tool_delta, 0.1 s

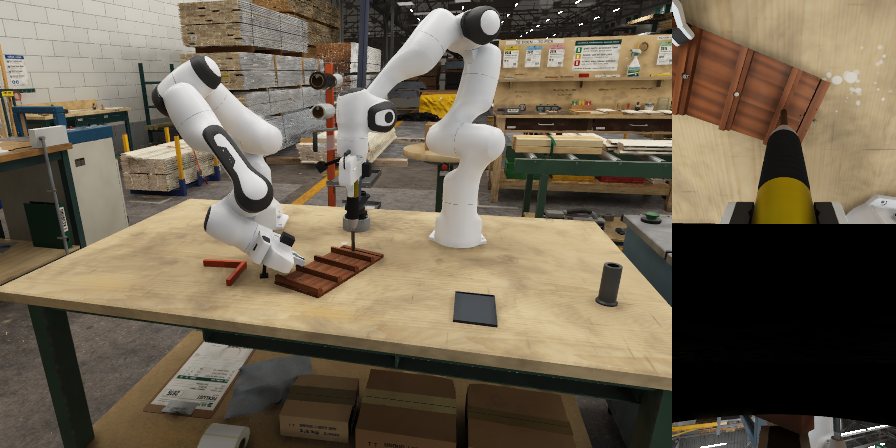R -110 498 1189, 85 51 13, -16 2 99, 0. L 44 322 1297, 0 100 1, 25 -1 97, 35. Camera 538, -1 31 95, 100 2 0

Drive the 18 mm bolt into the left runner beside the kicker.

R504501503499499501500 L499500504501500500492
